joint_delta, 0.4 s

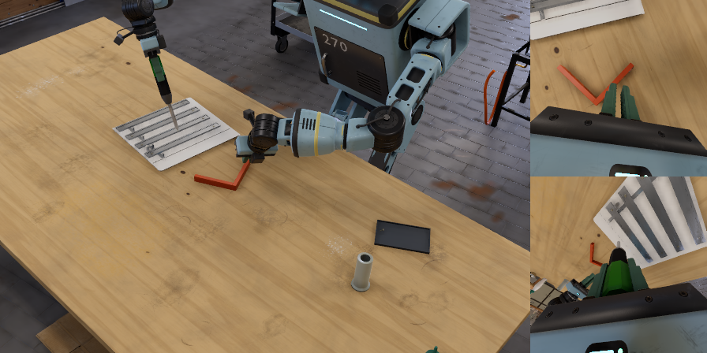R joints 133 58 -118 81 124 -73 48, 548 -364 998, 2 39 -92, -55 -77 -33, 33. L joints 90 15 -81 73 -84 68 -74, 506 -33 845, -20 -50 -84, -84 53 -12, 10. Torso joints 440. Base. Camera 1605 1013 2036, -58 -51 -64, -68 73 3

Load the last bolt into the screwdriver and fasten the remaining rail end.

R491413487283417399253467 L513626477616494573273501 T498
